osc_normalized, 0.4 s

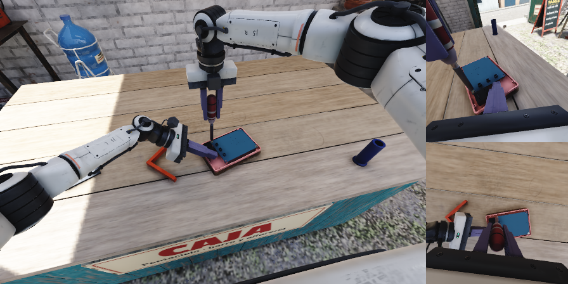R 590 -99 172, 1 0 -100, 0 -100 0, 30. L 525 -92 39, -12 -82 -57, -99 15 -1, 0. Base. Camera 146 -15 560, 64 -13 -76, -20 -98 0

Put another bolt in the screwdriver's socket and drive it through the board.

[-0.007, 0.002, 0.118, 0.000, 0.000, 0.000, 0.99, 0.013, 0.050, 0.091, -0.003, -0.002, 0.001, 0.78, 0.000, 0.000, 0.000]
